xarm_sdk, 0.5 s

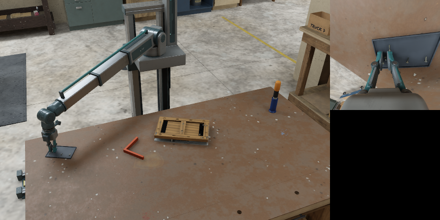R 630 -768 19, -3 -6 -100, 50 86 -7, 11. Base. Camera 2134 -568 1209, -79 25 -56, 31 95 -2
arm.set_servo_cartesian([629.9, -767.8, 19.0, -176.1, 0.5, 149.8])
arm.set_gripper_position(99)
base.move(0.0, 0.0, 0.0)

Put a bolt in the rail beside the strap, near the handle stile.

arm.set_servo_cartesian([628.3, -766.3, 17.5, -180.1, 0.4, 149.8])
base.move(0.0, 0.1, 0.0)
